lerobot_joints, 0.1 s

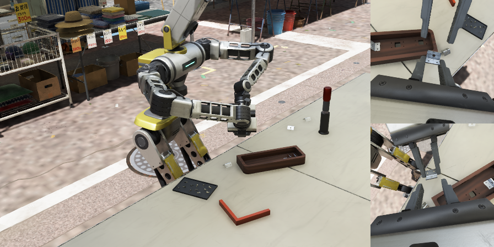R joints 93 47 -107 88 -40 68 -89, 428 -122 140, -30 64 -70, 91 42 -1, 42. L joints 87 27 -106 115 -130 38 42, 404 -73 112, 30 -64 -71, -91 -41 -1, 30. Torso joints 363. Base. Camera 1095 -1502 930, -51 74 -43, 84 54 -6
{"right_j1.pos": 92.7, "right_j2.pos": 46.6, "right_j3.pos": -106.9, "right_j4.pos": 88.5, "right_j5.pos": -40.3, "right_j6.pos": 68.1, "right_j7.pos": -88.8, "right_grip.pos": 38, "left_j1.pos": 86.8, "left_j2.pos": 26.5, "left_j3.pos": -106.2, "left_j4.pos": 115.2, "left_j5.pos": -130.4, "left_j6.pos": 37.6, "left_j7.pos": 42.4, "left_grip.pos": 27, "t1.pos": 362.5, "forward.pos": 0.0, "left.pos": 0.0, "turn_left.pos": 0.0}

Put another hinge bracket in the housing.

{"right_j1.pos": 92.5, "right_j2.pos": 46.4, "right_j3.pos": -107.0, "right_j4.pos": 89.0, "right_j5.pos": -40.7, "right_j6.pos": 67.3, "right_j7.pos": -88.5, "right_grip.pos": 38, "left_j1.pos": 86.8, "left_j2.pos": 26.5, "left_j3.pos": -106.2, "left_j4.pos": 115.2, "left_j5.pos": -130.4, "left_j6.pos": 37.6, "left_j7.pos": 42.4, "left_grip.pos": 21, "t1.pos": 362.5, "forward.pos": 0.0, "left.pos": 0.0, "turn_left.pos": 0.0}
